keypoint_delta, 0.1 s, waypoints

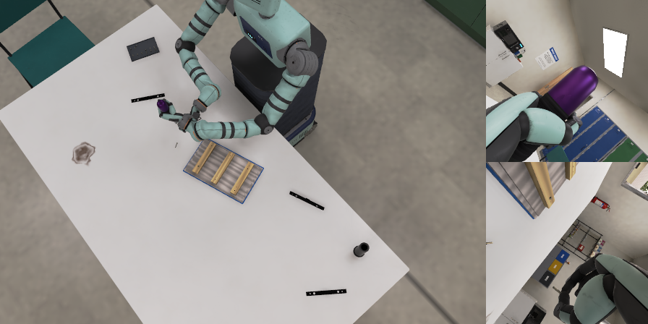R -363 1748 815, -95 29 -13, 14 1 -99, 0, tips 15 33 91, 16 44 92, 6 36 59. L -393 1552 844, -37 -29 88, 91 8 40, 0, tips 31 -52 87, 17 -28 65, 5 -27 62. Base. Camera 1909, -4 94 34, 100 5 0

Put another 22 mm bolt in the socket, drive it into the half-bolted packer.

R500499500500502505501502496t500502500i501498499m500500500 L500513503491503497491503496t497489494i501490477m501490482 B500499500
